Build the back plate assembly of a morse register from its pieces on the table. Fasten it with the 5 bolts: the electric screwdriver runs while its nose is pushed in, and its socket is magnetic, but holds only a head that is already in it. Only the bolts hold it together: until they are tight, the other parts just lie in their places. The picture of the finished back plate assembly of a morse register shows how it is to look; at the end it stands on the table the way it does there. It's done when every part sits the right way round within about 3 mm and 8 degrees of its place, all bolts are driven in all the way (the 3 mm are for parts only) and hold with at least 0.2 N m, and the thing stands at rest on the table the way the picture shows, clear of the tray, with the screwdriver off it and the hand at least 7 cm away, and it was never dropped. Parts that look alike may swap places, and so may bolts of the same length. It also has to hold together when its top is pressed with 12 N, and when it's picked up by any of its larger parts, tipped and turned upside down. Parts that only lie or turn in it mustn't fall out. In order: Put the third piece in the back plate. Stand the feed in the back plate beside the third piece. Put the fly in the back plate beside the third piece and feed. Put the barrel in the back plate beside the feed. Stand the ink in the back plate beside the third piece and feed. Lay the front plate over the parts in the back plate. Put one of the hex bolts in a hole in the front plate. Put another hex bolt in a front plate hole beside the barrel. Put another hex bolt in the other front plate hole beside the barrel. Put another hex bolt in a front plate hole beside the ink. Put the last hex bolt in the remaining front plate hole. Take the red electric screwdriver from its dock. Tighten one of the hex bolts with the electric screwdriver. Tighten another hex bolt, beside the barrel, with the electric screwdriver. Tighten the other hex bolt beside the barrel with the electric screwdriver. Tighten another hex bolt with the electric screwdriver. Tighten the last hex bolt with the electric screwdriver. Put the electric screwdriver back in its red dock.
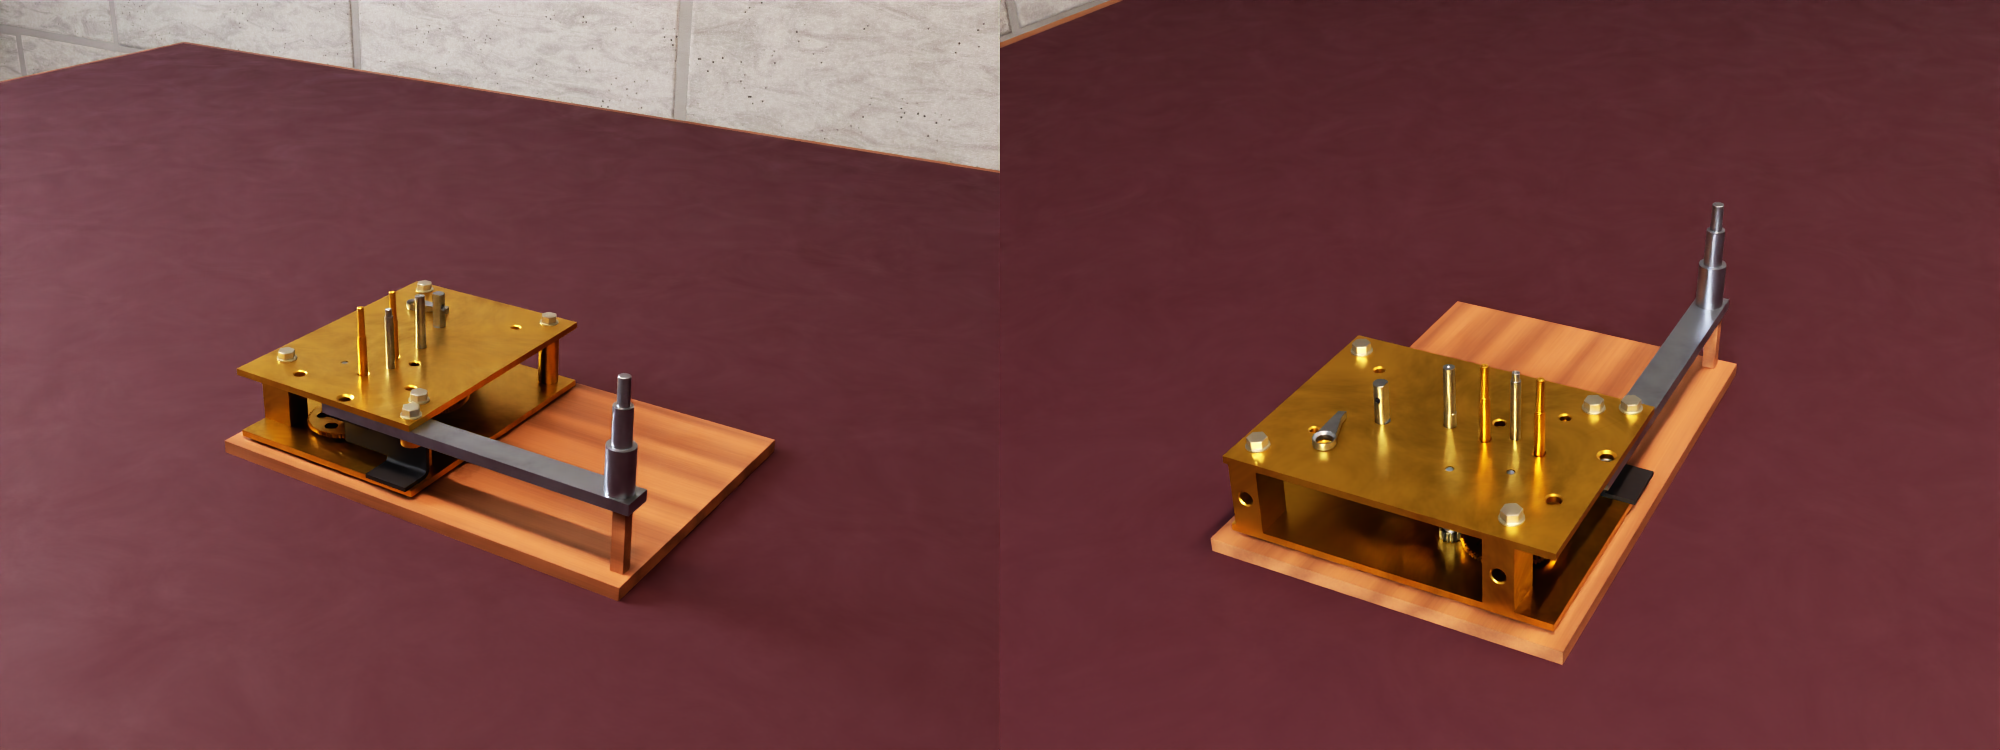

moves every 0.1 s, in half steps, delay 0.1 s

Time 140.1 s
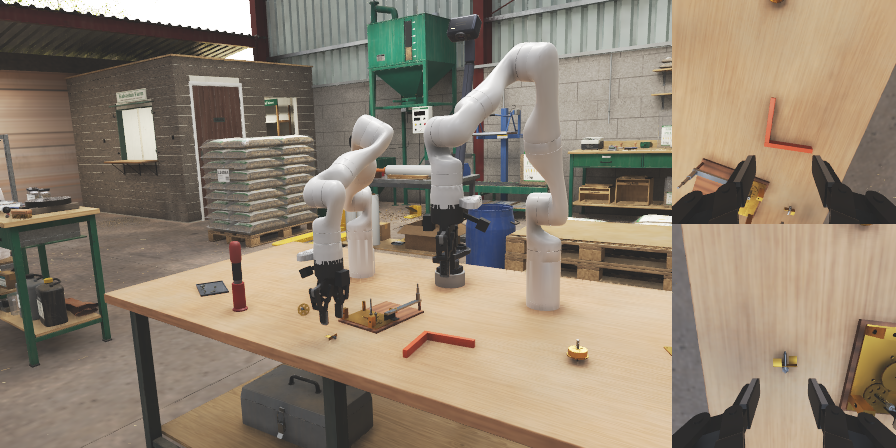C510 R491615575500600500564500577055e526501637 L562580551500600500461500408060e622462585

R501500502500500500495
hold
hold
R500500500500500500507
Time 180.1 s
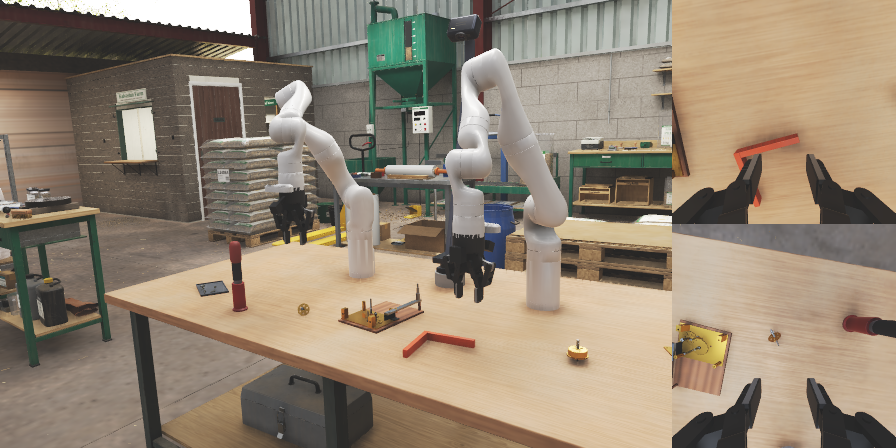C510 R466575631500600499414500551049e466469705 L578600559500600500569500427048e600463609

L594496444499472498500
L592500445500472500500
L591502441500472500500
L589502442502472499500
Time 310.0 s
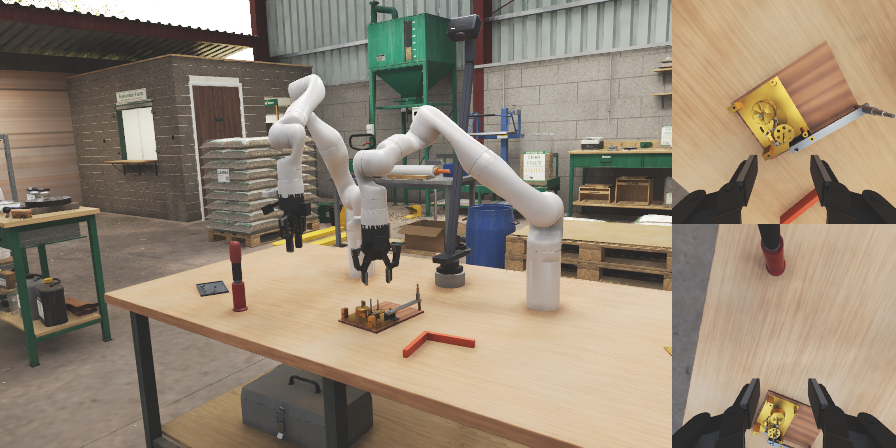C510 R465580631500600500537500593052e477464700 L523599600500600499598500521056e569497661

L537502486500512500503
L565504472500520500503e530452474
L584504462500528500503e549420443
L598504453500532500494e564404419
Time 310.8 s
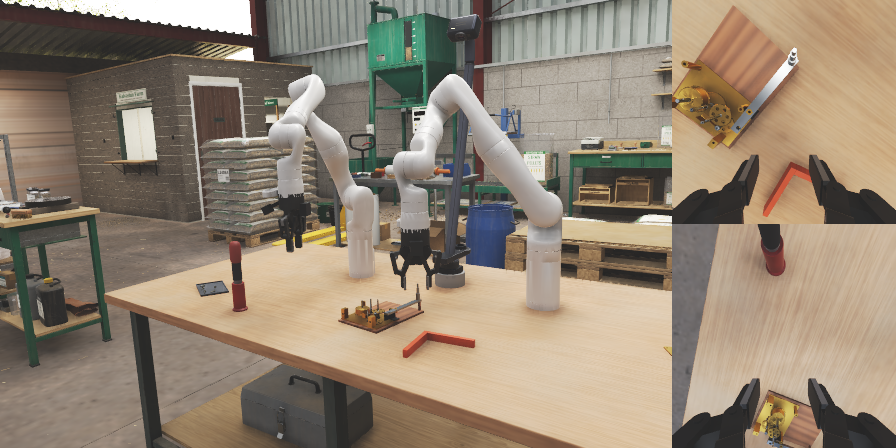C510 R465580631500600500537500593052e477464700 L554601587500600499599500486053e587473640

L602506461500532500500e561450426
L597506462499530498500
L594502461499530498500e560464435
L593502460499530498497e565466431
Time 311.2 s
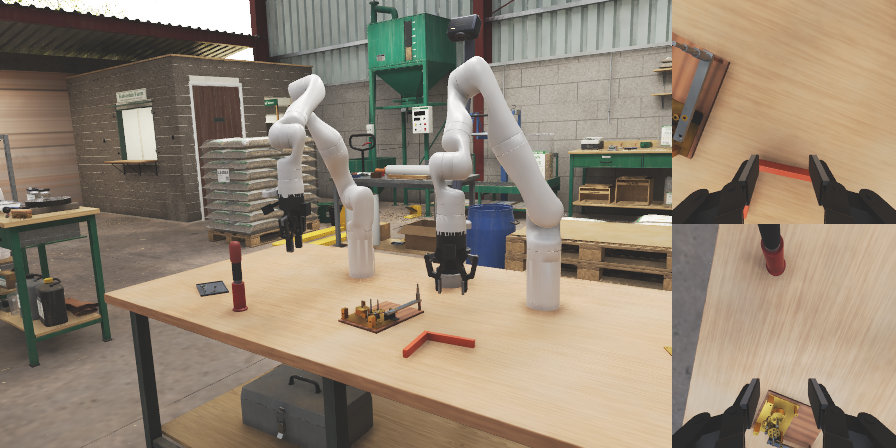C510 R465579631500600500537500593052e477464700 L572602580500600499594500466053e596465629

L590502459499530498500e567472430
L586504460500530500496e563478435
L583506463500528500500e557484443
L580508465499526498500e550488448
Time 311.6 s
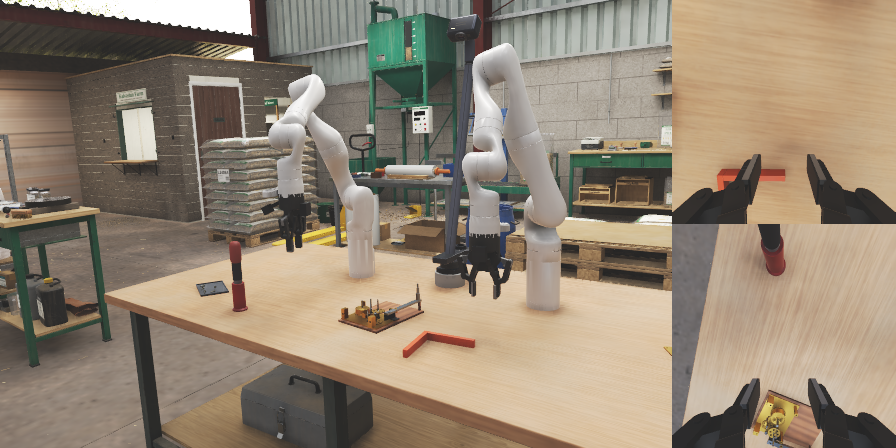C510 R465579631500600500537500593052e477464700 L593603570500600499582500443049e613459611

L576506468499526498500e548492454
L572506469500526500500e546494459
L573506470502524499503e543496461
L575504469499524498503e544496465
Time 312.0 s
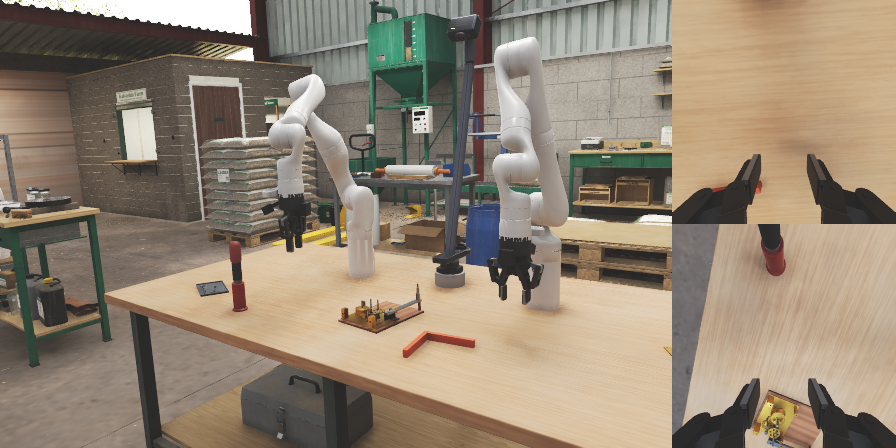C510 R465579631500600500537500593052e477464700 L607604564500600499571500430049e621457604

L577502472499524498503e549496472
L577500472500524500495
L578500469500524500500e547500473
L578500469500524500500e552502472
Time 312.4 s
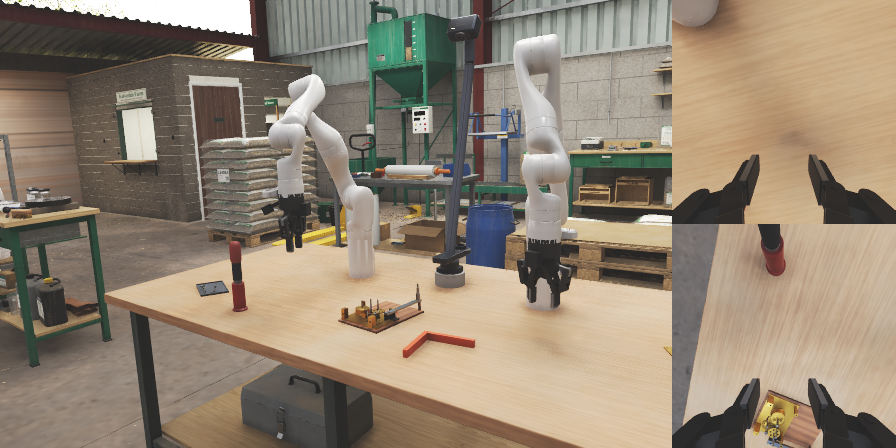C510 R465580631500600500537500593052e477464700 L625605557500600499556499417047e633457596

L578502469502524499500e551504470
L578504469502524499500e551506470
L578506469500524500500e553506471
L579506468500526500500e559508471
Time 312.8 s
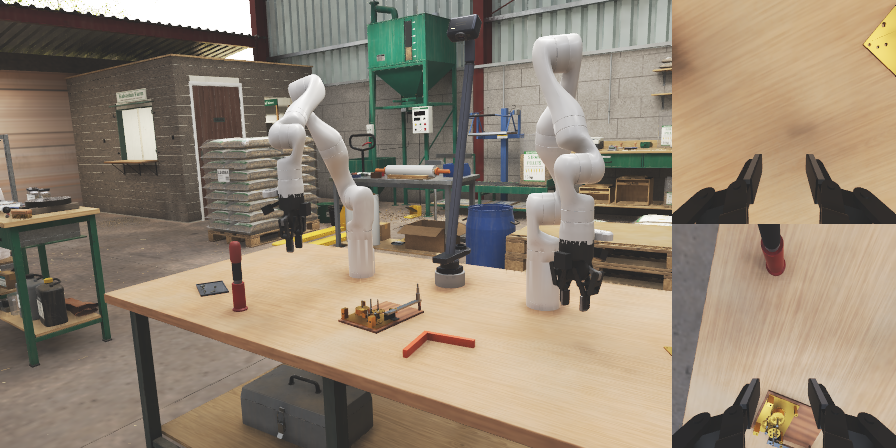C510 R465580631500600500537500593052e477464700 L639605552500600500541500409047e641457591

L581506467499526498503e564510475
L584506464499526498497e572512479
L590506465500528500500e581516480
L594506461500530500500e590520482
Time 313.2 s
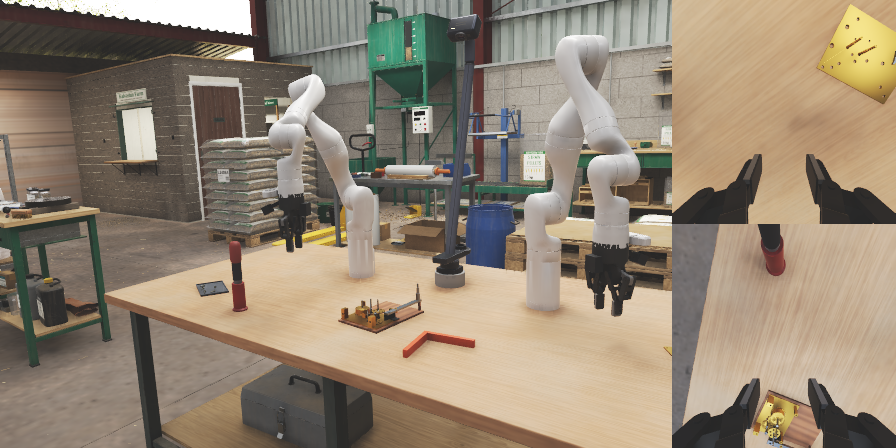C510 R465580631500600500537500593052e477464700 L658607544500600499520499402050e659460585

L599506460500530500500
L602504458502532499500
L599504455502532499500
R500500500 L589504455500530500500
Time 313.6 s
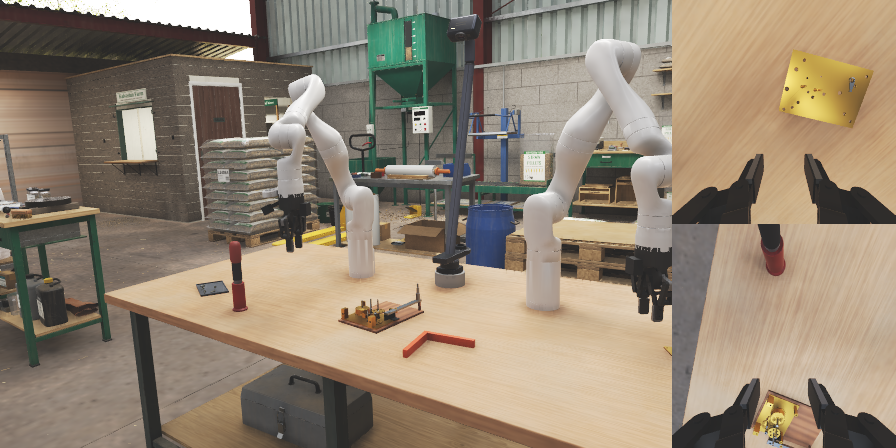C510 R465580631500600500537500593052e477464700 L679608535500600500496500400044e675466582

L574502465500526500500
L555502477499518498503
L529502488499510498503
L506500495500502500503
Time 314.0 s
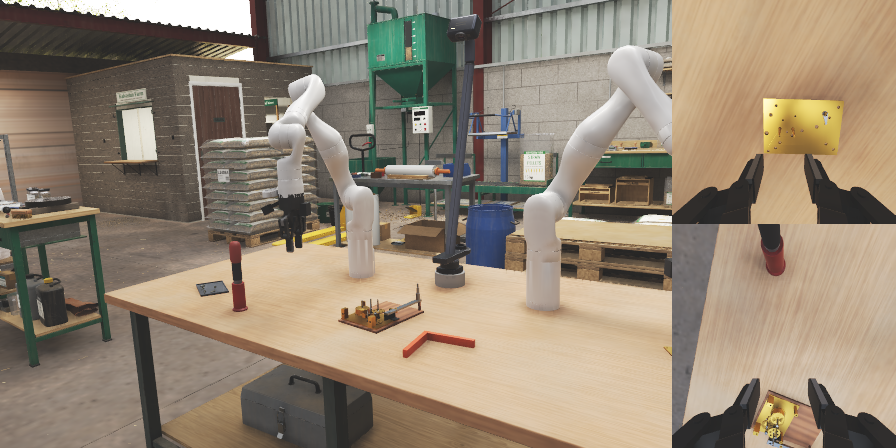C510 R465580631500600500537500593052e477464700 L693608528499600500480499402044e683469580

L500498500502500499503
L500500500500500497495
L500500500499500498500
hold
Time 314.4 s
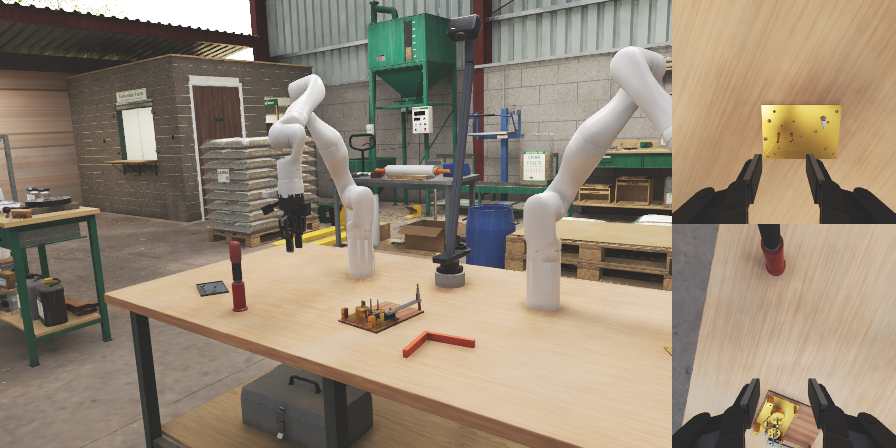C510 R465580631500600500537500593052e477464700 L693608528500600500479500402047e683469580

hold
hold
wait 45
L502508499
L502518499
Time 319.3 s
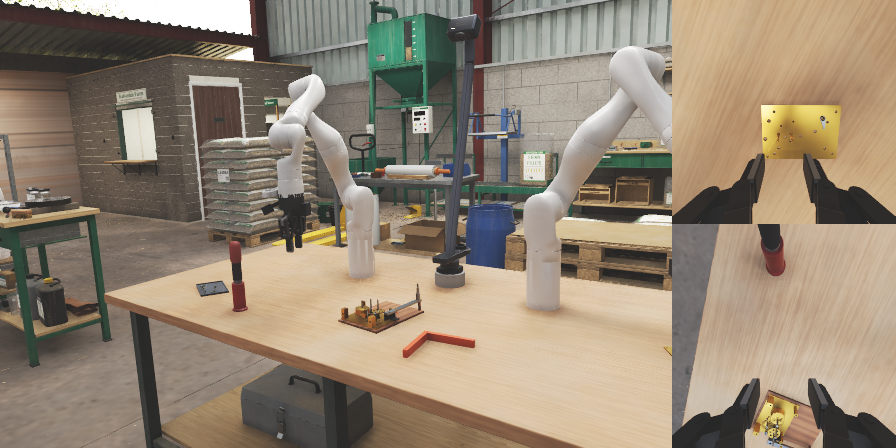C510 R465580631500600500537500593052e477464700 L693608528500600500479500402042e683469580

L500530500
L500536500
L498538501
L500532500
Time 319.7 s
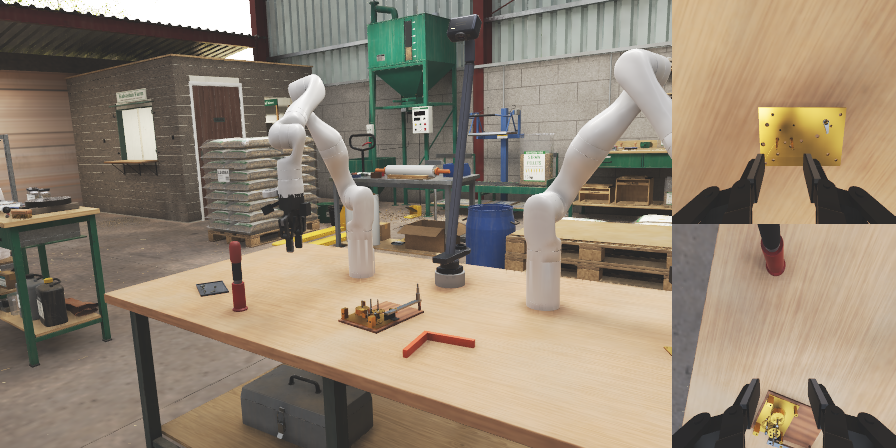C510 R465580631500600500537500593052e477464700 L693615528500600500479500402042e685473575

L500524497
L502518499
hold
hold
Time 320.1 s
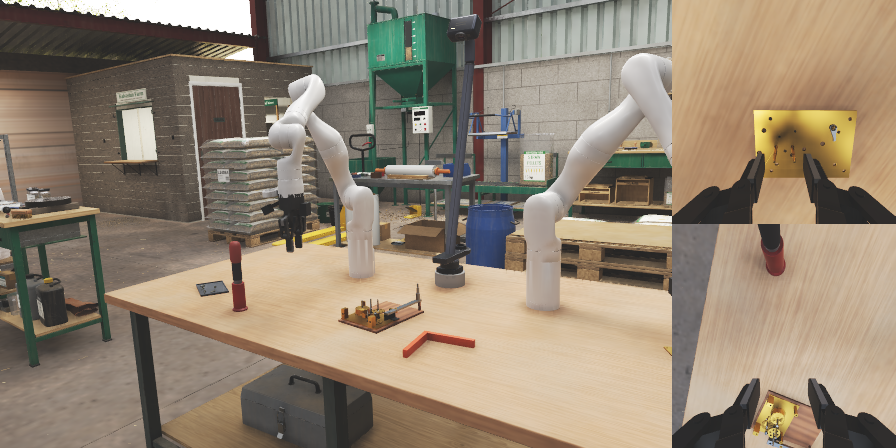C510 R465580631500600500537500593052e477464700 L694619528500600500479500402042e687475572

L500500500
L500500500500500500460
L500500500500500500460
L500500500500500500460
L500500500500500500460
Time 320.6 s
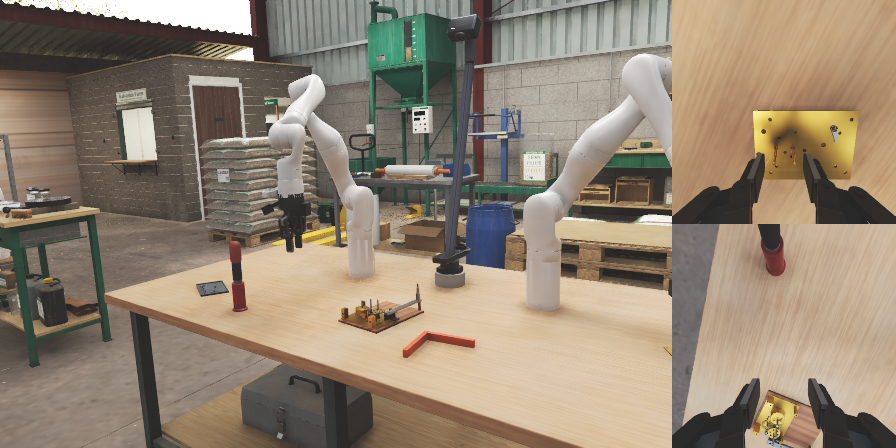C510 R465580631500600500537500593052e477464700 L693620528500600500479500402040e686475572

hold
hold
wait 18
L500494503
L500478503
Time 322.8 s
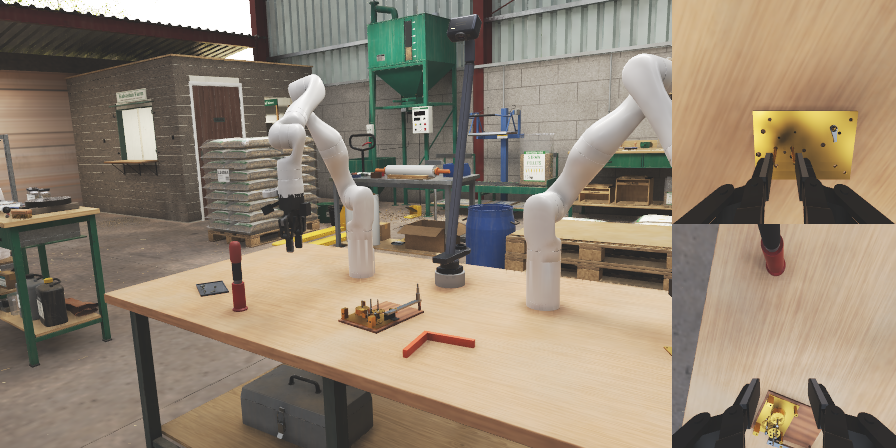C510 R465580631500600500537500593052e477464700 L693619528500600500479500402024e687475572

L494456502500502500500
L484432500500506500500
L462426510500514500500
L435430518497522500500
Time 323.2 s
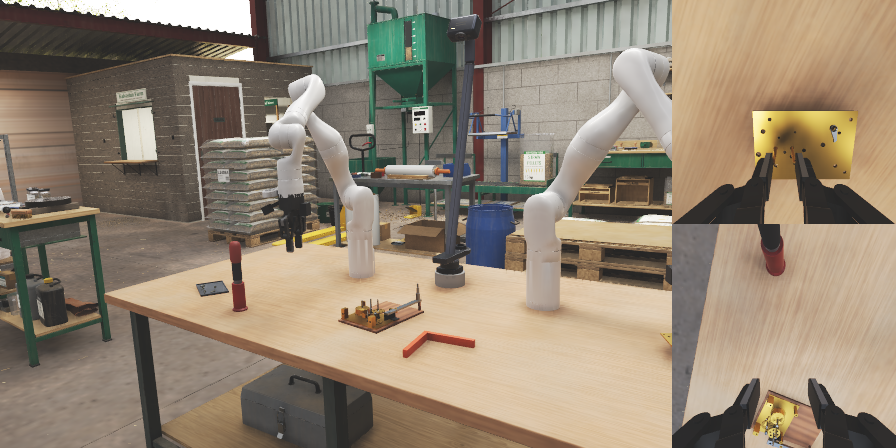C510 R465580631500600500537500593052e477464700 L690608529500600500474500403024e681468580

L414442527500530500500
L410448528500534500500
L407452527500536500500
L398454529501536502500
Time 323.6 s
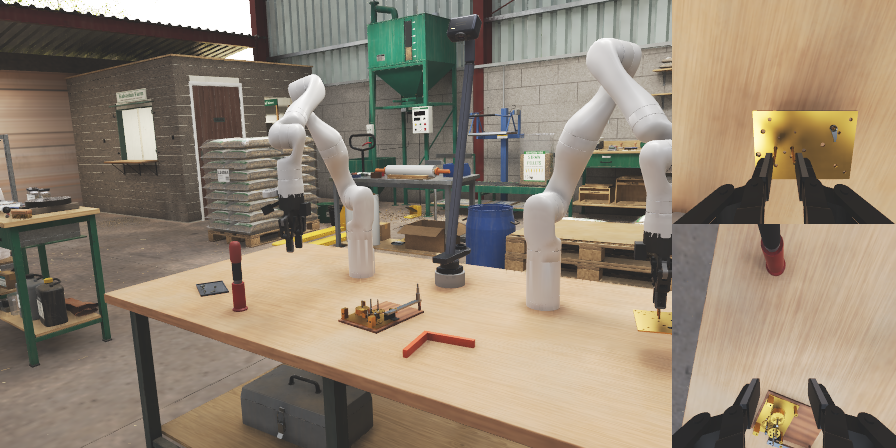C510 R465580631500600500537500593052e477464700 L671597535500600500453500412024e670461591

L392460531501536502500
L395472534500536500500
L395484534498536501500
L395492534500536503500
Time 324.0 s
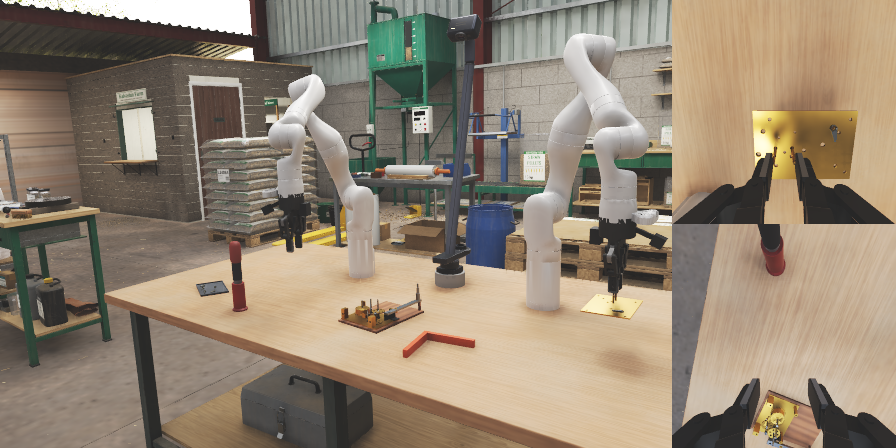C510 R465580631500600500537500593052e477464700 L649591542501600500431500428024e660457599

L396496533501534502500e484496505
L398500529501534502500
L398502529501534502500
L397500530500534503500
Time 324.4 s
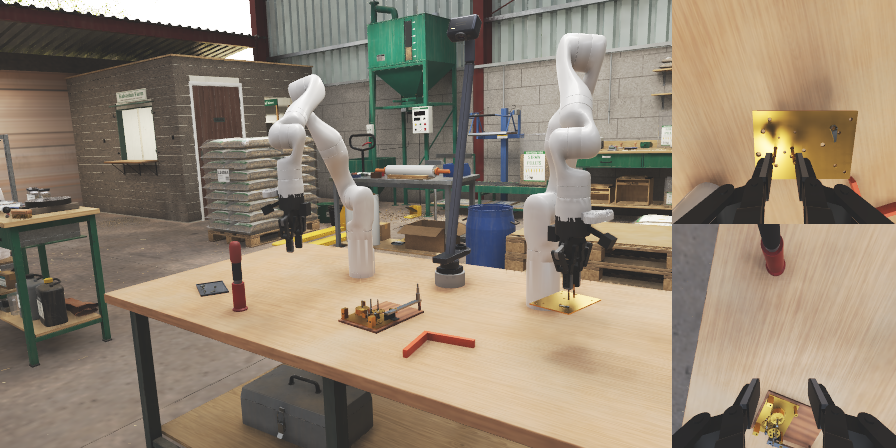C510 R465580631500600500537500593052e477464700 L627591549500600500415501447024e656457597

L396498533498536501500
L396496536500536503500
L396496539501534502500
L396496536501534502500
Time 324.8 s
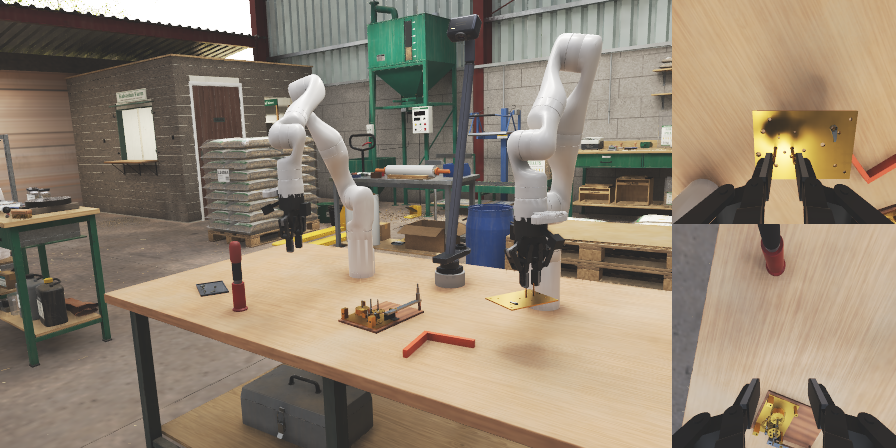C510 R465580631500600500537500593052e477464700 L606590556500600500405500470024e651457592

L395498534501536502500
L392498537500536503500
L393498536500536503500
L395498532500534503500
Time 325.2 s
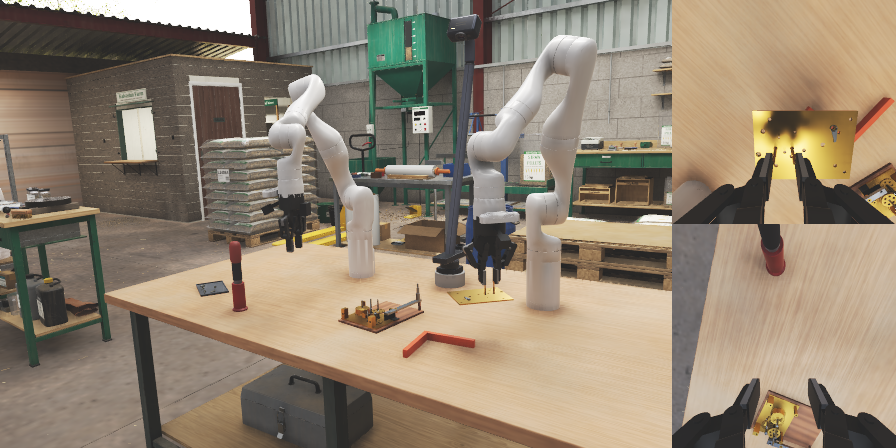C510 R465580631500600500537500593052e477464700 L583590564500600500400500496024e641461582

L397500528501534502500
L393498529500534503500
L391498530498534501500
L390498535498534501500
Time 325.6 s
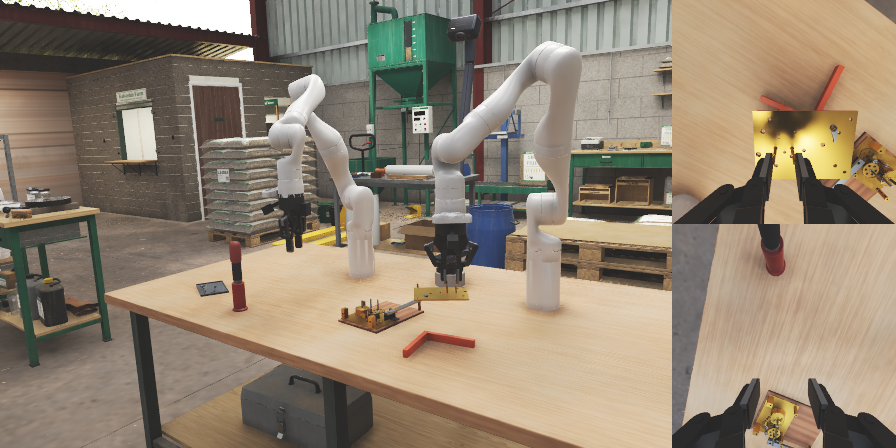C510 R465580631500600500537500593052e477464700 L561590570500600500402500521024e627467572

L392502537501534502500
L392504537500536503500
L390510535500536503500
L388516535500536503500
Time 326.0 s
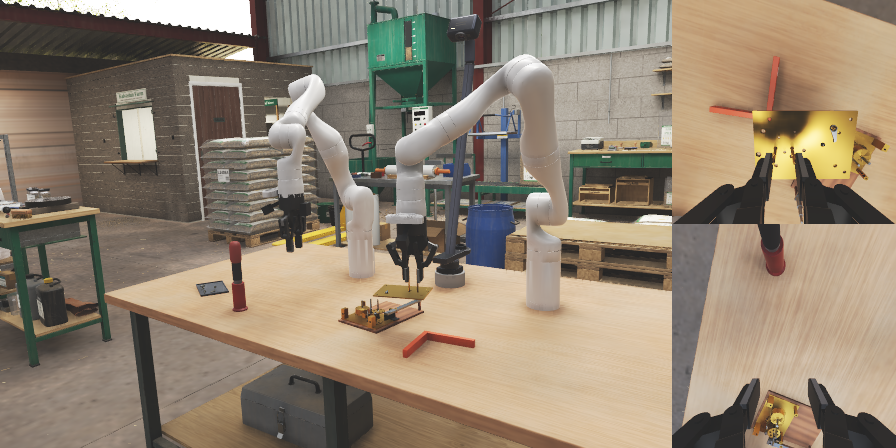C510 R465580631500600500537500593052e477464700 L538591578500600500411500545024e607476566

L391522533500534500500
L392524531498534501500
L405522529500530503500
L426516523500524503500
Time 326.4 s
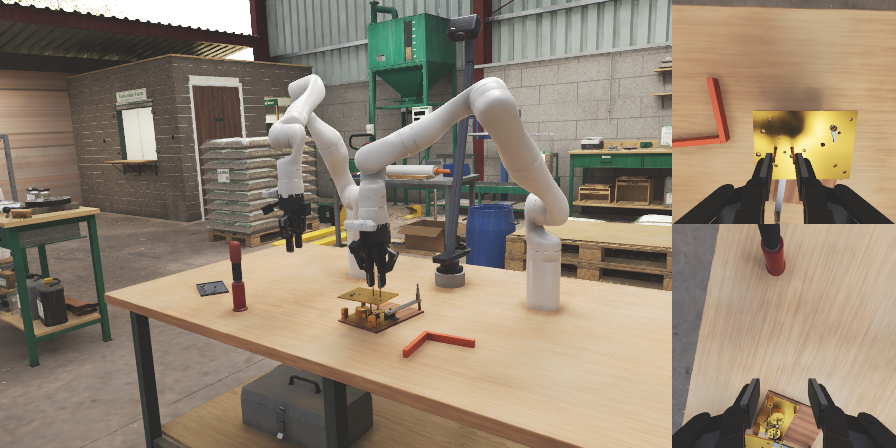C510 R465580631500600500537500593052e477464700 L516597584500600501424500566024e587489566

L453508514500516503500
L478500507500508503500
L496498501
hold
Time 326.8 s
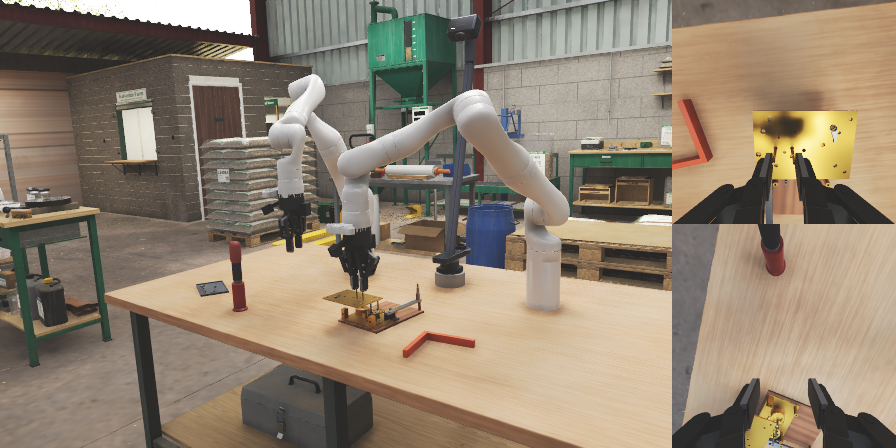C510 R465580631500600500537500593052e477464700 L510598586500600500430500571024e582492567

hold
hold
L500496500502500499500
hold
hold
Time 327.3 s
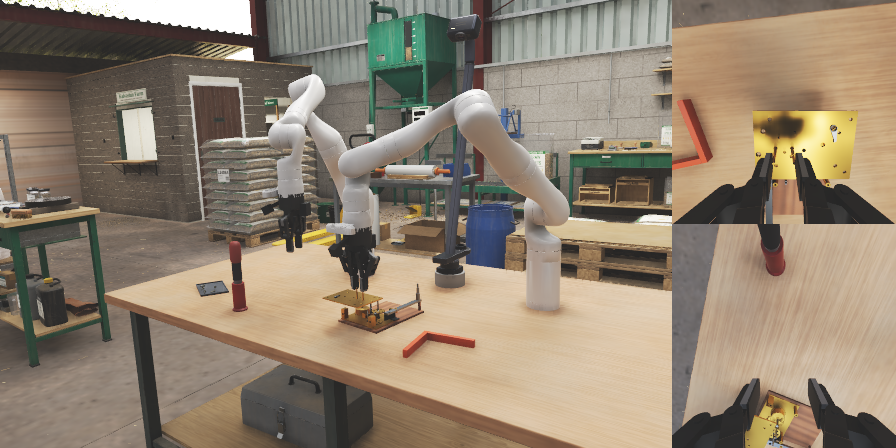C510 R465580631500600500537500593052e477464700 L510598586500600500430500571024e582492567

L500500500
hold
hold
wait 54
L506496508
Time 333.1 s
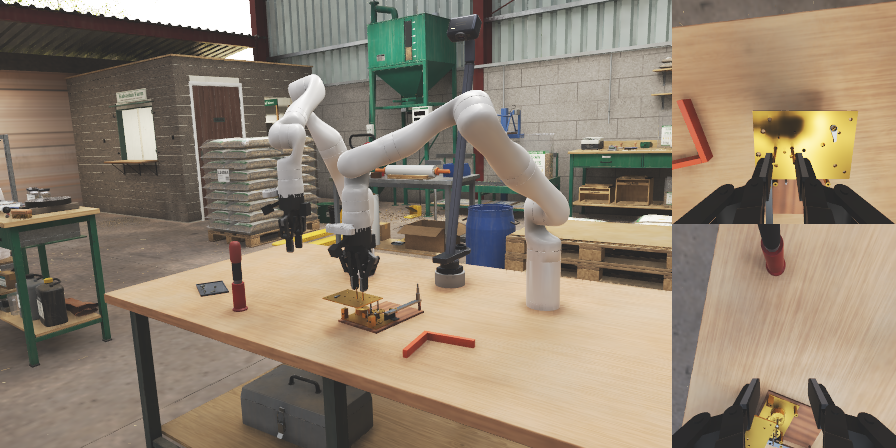C510 R465580631500600500537500593052e477464700 L510598586500600501430500571024e582492567

L516496518
L526496530
L534496537
L539496543
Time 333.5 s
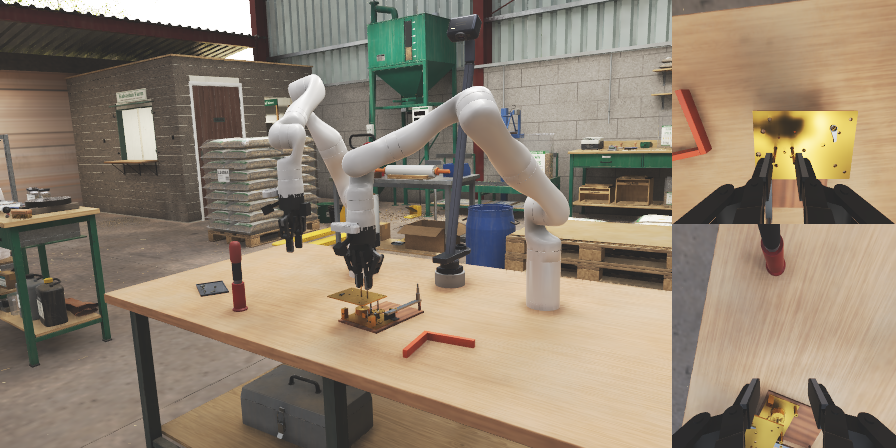C510 R465580631500600500537500593052e477464700 L515598592500600500430500571024e584489568

L541498542
L532504531503500500500
L518510519
L508514507
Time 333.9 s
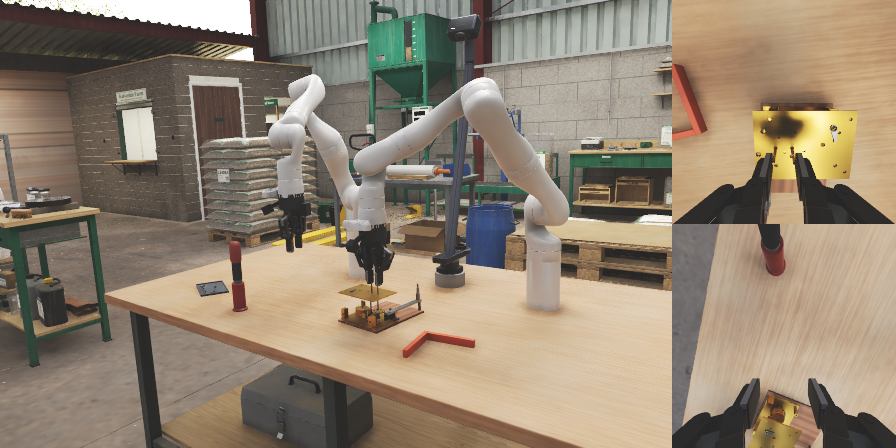C510 R465580631500600500537500593052e477464700 L521598598500600501430499571024e587485570

L501514504
L500508500
hold
hold
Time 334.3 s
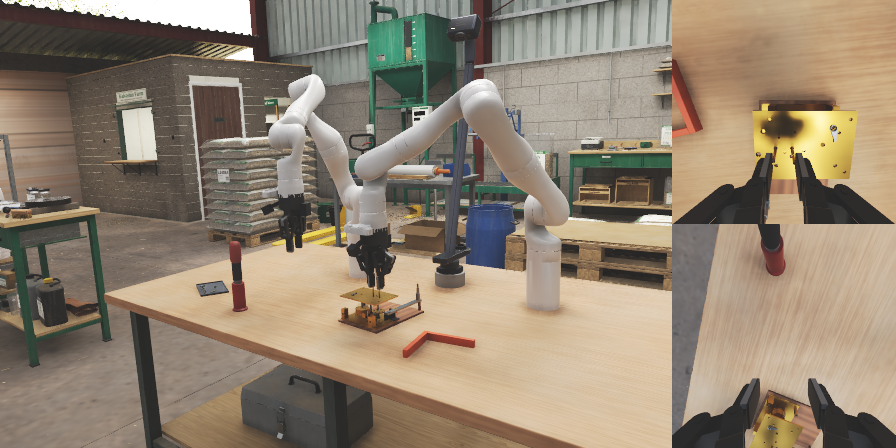C510 R465580631500600500537500593052e477464700 L522601599500600501430499571024e586486570

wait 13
L500502500
L500504500
L500504500
L500502500
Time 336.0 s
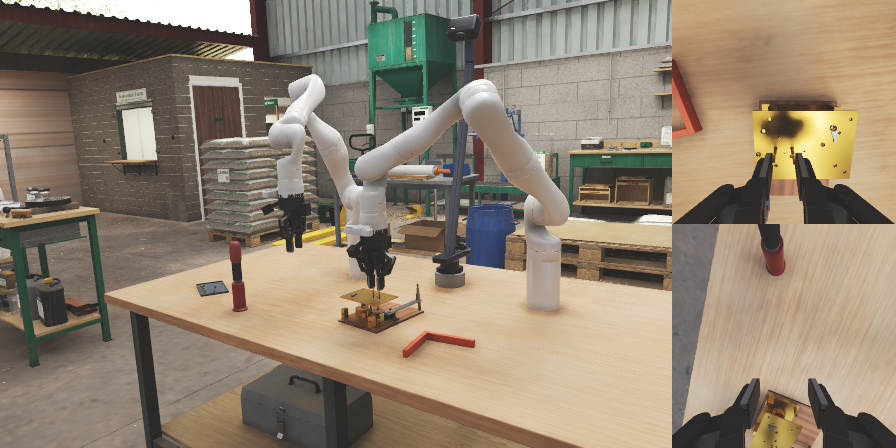C510 R465580631500600500537500593052e477464700 L522602599500600501430499571024e586486570

hold
L502502499
hold
L500500500
